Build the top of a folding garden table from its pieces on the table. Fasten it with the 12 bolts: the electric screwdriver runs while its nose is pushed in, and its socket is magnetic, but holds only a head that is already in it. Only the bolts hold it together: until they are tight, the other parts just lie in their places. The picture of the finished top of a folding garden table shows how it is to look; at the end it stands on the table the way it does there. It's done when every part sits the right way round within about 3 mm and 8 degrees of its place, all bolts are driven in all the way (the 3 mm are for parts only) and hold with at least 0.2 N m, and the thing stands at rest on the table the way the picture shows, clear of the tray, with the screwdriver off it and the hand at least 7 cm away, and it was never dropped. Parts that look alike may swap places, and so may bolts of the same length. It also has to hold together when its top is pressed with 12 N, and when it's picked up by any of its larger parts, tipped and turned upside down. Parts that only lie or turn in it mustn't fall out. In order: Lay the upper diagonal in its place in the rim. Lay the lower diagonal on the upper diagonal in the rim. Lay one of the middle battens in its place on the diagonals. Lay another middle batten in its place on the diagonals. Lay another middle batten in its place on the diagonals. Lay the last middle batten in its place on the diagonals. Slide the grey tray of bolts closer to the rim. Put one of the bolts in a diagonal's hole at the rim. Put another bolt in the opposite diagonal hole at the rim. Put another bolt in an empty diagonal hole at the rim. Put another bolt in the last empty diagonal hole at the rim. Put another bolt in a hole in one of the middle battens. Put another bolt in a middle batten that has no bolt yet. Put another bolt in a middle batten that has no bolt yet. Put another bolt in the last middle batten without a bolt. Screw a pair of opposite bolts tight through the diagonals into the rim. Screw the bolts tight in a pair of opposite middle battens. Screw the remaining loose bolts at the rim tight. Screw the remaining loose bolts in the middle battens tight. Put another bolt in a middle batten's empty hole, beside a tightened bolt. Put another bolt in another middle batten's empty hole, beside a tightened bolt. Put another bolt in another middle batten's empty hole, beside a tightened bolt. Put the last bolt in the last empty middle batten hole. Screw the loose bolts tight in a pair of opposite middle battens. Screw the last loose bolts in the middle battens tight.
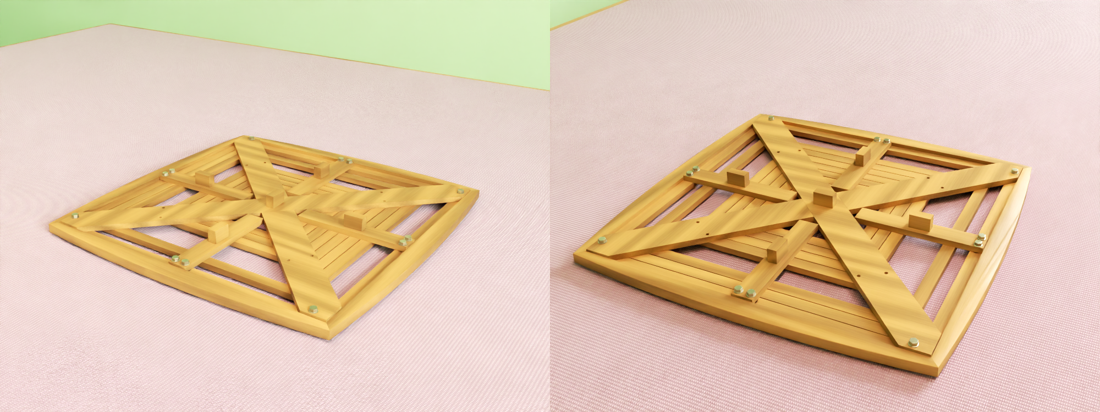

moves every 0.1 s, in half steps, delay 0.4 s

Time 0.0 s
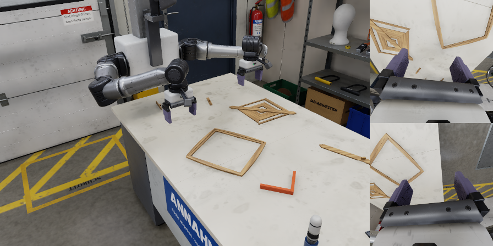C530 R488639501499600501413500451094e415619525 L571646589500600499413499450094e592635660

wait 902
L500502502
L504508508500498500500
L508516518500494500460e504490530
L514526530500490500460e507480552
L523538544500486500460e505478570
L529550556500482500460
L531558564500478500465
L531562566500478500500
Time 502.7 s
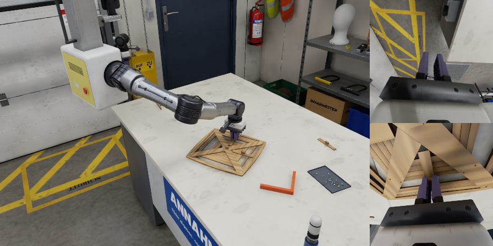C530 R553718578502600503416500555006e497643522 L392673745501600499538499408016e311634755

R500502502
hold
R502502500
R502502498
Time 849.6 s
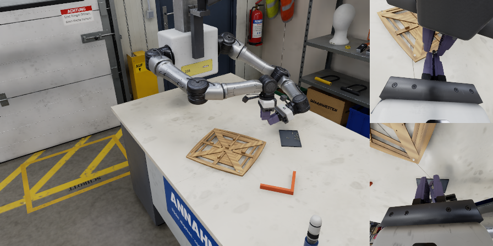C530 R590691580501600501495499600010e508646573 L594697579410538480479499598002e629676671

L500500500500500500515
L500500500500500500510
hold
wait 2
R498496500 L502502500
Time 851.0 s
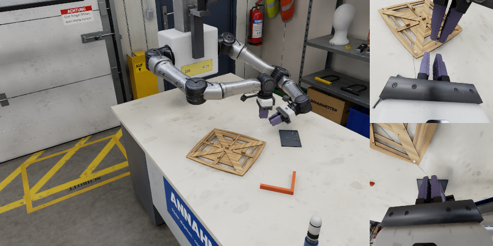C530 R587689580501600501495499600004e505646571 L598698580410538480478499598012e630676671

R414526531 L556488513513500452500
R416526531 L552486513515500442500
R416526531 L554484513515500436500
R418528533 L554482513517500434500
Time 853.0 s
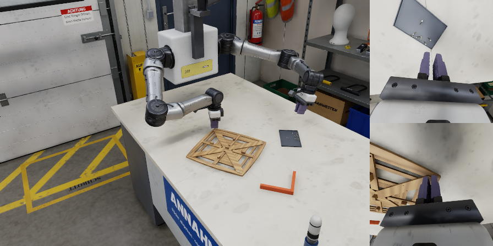C530 R529714603501600501495499600004e458666561 L634692588473596495477498597012e641651673

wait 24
R500502500
R504504500
R504504500
R502504500
hold
R498502500
R498502502
R500504502
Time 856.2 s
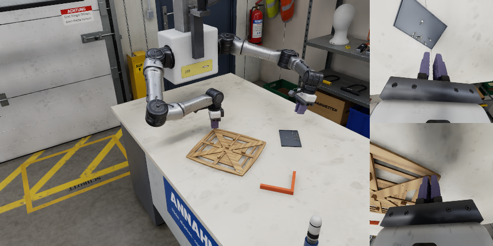C530 R530715603501600501495499600004e458666561 L634692588473596495477498597012e641651673

hold
R500502500
R500504498
hold
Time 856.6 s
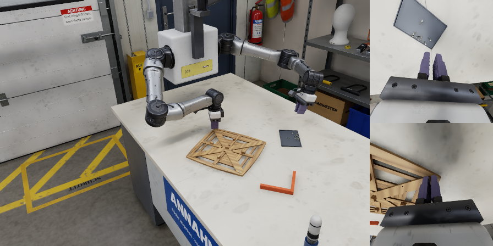C530 R529715603501600501495499600004e458666561 L634692588473596495477498597012e641651673

hold
hold
hold
hold
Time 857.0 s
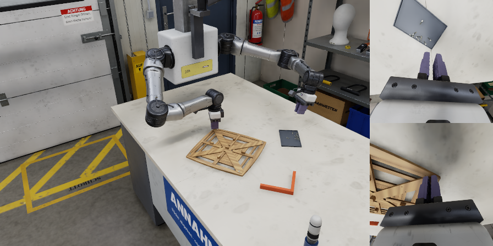C530 R530716603501600501495499600004e458667561 L634692588473596495477498597012e641651673

L500500500
hold
hold
hold
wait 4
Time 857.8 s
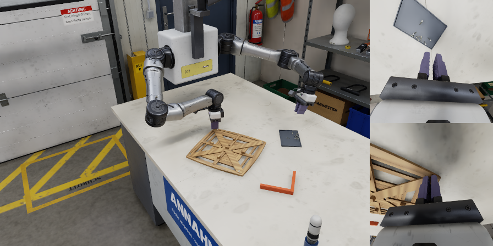C530 R530716603501600501495499600004e458667561 L634692588473596495477498597012e641651673

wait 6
R502502500
R502502498
R500502498
hold
R498502498
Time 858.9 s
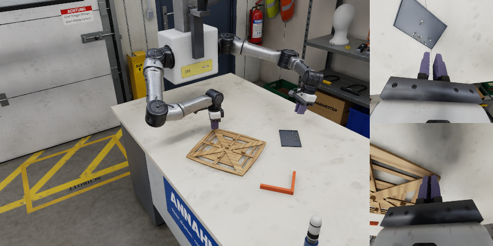C530 R530716603501600501495499600004e458667561 L634692588473596495477498597012e641651673

hold
hold
R498502500
R498502502
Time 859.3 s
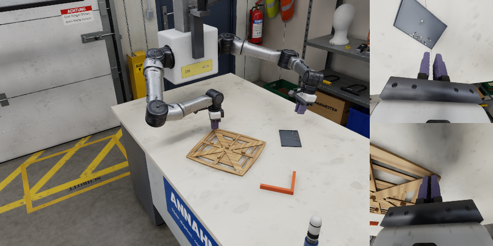C530 R530716603501600501495499600004e458667561 L634692588473596495477498597012e641651673

hold
R502500502
hold
R504500500
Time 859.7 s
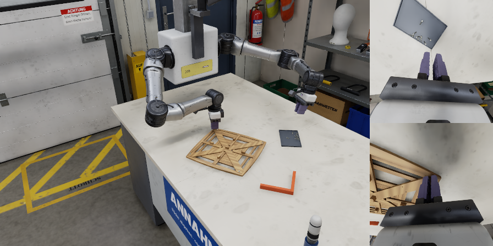C530 R529716603501600501495499600004e458667561 L634692588473596495477498597012e641651673

R502500498
R500502498
hold
R500502500
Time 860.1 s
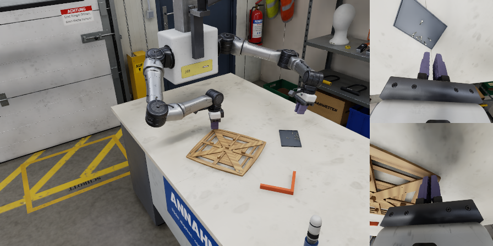C530 R529716603500600501495499600004e458667561 L634692588473596495477498597012e641651673

R500502500
hold
hold
hold
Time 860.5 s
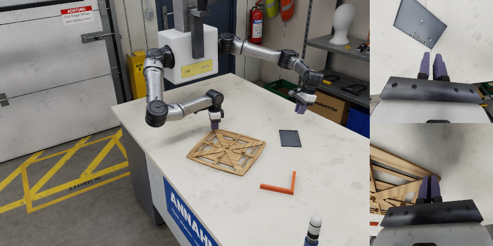C530 R530716603501600501495499600004e458667561 L634692588473596495477498597012e641651673

hold
hold
hold
hold
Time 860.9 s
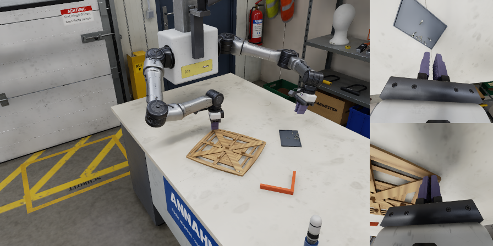C530 R530716603501600501495499600004e458667561 L634692588473596495477498597012e641651673

hold
hold
hold
hold
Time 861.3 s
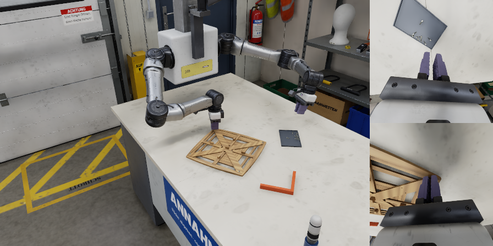C530 R530716603501600501495499600004e458667561 L634692588473596495477498597012e641651673

hold
hold
hold
hold
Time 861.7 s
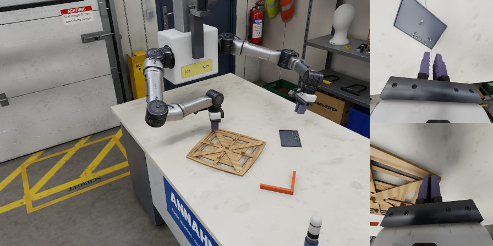C530 R530716603501600501495499600004e458667561 L634692588473596495477498597012e641651673

hold
hold
hold
hold
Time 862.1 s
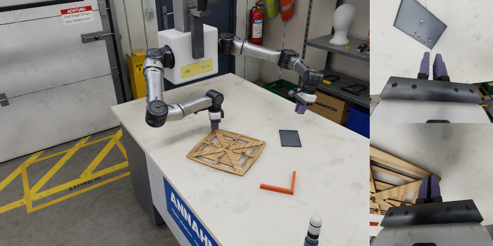C530 R530716603501600501495499600004e458667561 L634692588473596495477498597012e641651673

hold
hold
hold
hold
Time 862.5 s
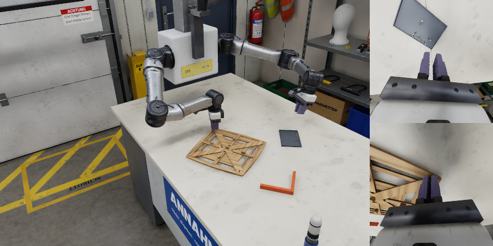C530 R530716603501600501495499600004e458667561 L634692588473596495477498597012e641651673

hold
hold
hold
hold
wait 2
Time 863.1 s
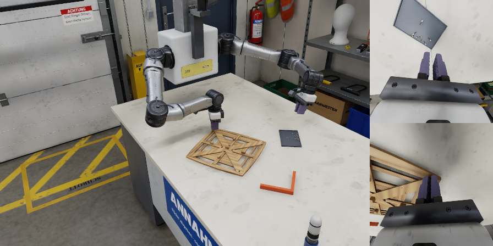C530 R530716603501600501495499600004e458667561 L634692588473596495477498597012e641651673

hold
hold
hold
hold
hold
